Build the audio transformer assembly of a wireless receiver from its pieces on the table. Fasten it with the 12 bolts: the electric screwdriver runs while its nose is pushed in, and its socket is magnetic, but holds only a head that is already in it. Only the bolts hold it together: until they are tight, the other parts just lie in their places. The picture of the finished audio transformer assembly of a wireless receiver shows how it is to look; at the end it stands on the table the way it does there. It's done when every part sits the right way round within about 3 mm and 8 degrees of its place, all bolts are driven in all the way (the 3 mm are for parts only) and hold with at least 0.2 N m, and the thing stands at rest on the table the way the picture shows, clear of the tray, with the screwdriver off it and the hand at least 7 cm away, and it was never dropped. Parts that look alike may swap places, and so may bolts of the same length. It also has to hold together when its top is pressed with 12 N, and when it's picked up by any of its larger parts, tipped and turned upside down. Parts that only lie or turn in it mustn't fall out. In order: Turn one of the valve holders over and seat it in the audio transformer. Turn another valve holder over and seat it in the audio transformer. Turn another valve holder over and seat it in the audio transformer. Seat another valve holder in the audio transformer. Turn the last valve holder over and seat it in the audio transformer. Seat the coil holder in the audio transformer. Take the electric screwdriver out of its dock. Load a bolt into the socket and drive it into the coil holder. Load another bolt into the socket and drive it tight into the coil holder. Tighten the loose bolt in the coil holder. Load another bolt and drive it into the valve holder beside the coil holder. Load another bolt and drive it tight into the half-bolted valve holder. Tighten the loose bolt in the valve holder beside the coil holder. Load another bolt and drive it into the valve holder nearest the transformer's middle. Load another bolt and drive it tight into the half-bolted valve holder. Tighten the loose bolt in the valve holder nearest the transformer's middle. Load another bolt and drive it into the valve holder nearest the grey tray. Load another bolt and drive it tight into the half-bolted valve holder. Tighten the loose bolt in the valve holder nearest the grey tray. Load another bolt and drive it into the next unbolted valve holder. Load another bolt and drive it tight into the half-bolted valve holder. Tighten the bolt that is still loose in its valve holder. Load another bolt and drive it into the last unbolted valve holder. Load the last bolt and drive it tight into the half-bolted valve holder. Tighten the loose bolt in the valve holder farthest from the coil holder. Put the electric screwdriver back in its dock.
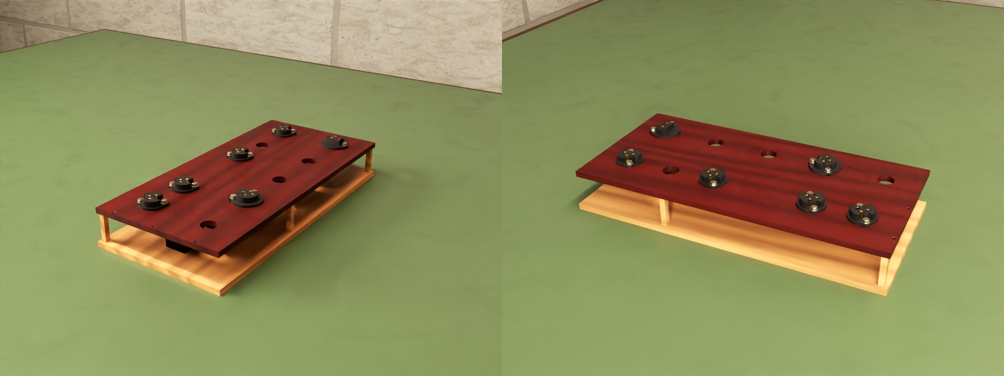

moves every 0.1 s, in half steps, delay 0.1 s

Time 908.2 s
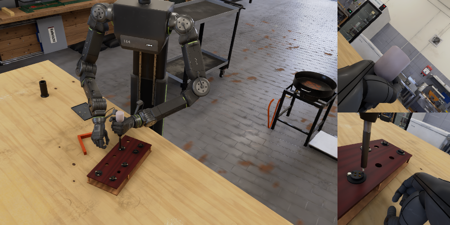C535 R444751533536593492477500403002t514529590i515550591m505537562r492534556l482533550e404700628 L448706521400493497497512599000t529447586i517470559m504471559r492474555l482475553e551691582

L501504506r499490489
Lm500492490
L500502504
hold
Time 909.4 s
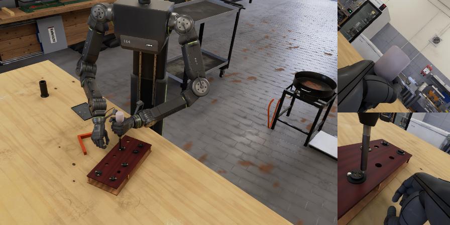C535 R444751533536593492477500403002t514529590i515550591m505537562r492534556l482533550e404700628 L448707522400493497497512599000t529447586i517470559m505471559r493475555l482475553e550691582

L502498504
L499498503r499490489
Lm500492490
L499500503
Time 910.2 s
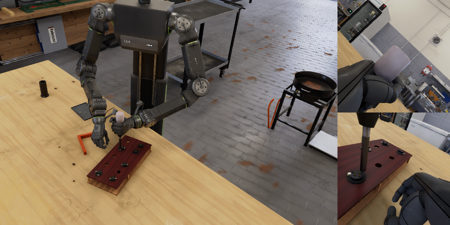C535 R444751533536593492477500403002t514529590i515550591m505537562r492534556l482533550e404700628 L448708522400493497497512599000t529447586i517470559m505471559r493474555l482475553e550691582

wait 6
Ll500492484
hold
hold
hold
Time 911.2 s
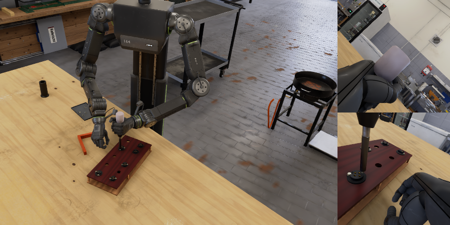C535 R444751533536593492477500403002t514529590i515550591m505537562r492534556l482533550e404700628 L448708522400493497497512599000t529447586i517470559m505471559r492475555l482475553e550691582

Lr499490489
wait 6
Lr500490489
hold
L499498503
L497500504
L498502505
L500504504
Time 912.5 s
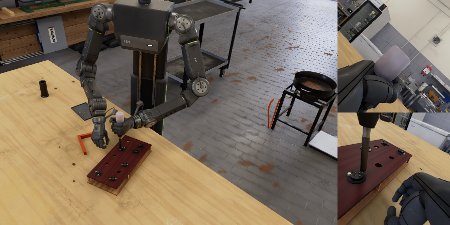C535 R444751533536593492477500403002t514529590i515550591m505537562r492534556l482533550e404700628 L448708522400493497497512599000t529447586i517470559m505471559r493474555l482475553e550691582

L500506504i500491489r498491489
L497506504
L496508502
L496508500
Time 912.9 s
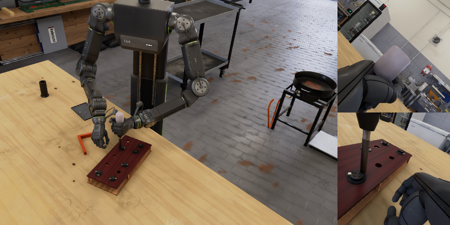C535 R444751533536593492477500403002t514529590i515550591m505537562r492534556l482533550e404700628 L448709523400493497497513599000t529447586i516470559m505471559r492475555l482475553e550691582

Lt499498499i501491489
Lt499497498
hold
L502502504
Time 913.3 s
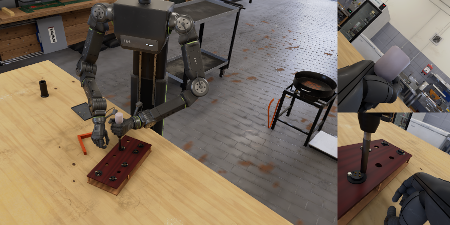C535 R444751533536593492477500403002t514529590i515550591m505537562r492534556l482533550e404700628 L447709522400494497497513599000t529447586i516469559m505471559r492475555l482475553e549691582

Lt499497498
hold
L500502504t499496498
Li502491488
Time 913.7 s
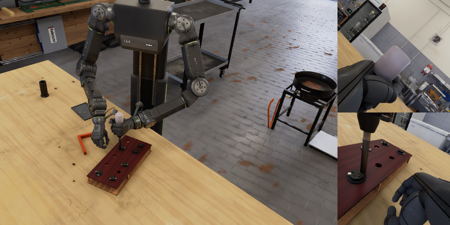C535 R444751533536593492477500403002t514529590i515550591m505537562r492534556l482533550e404700628 L448709523400494497497513599000t529446586i516469559m505471559r492475555l482475553e549691582

hold
L499504503
Lt499498499
Lt499499499r499490489
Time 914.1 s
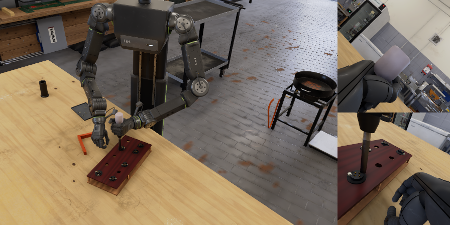C535 R444751533536593492477500403002t514529590i515550591m505537562r492534556l482533550e404700628 L448709523400494498497513599000t529446586i517469559m505471559r492475555l482475553e549691582

L499504503
Ll500491485
hold
hold
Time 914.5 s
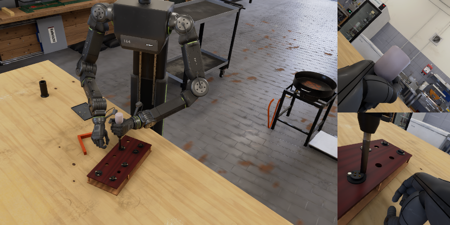C535 R444751533536593492477500403002t514529590i515550591m505537562r492534556l482533550e404700628 L447709523400494497497513599000t529447586i517470559m505471559r492474555l482475553e549691582

hold
Li501491488
hold
hold
